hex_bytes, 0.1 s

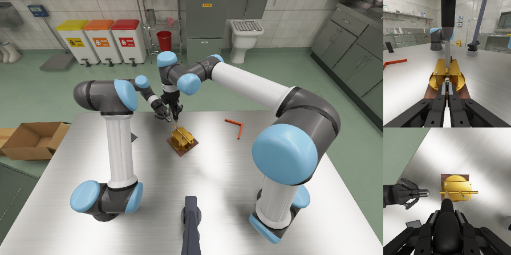R -91 580 547, 1 100 1, 64 0 -77, 35. L -152 746 625, 63 21 -75, -77 0 -64, 3. Camera 856, 0 80 60, 100 0 0

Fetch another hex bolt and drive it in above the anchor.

800800800800800800B4B800800800800800800FF5
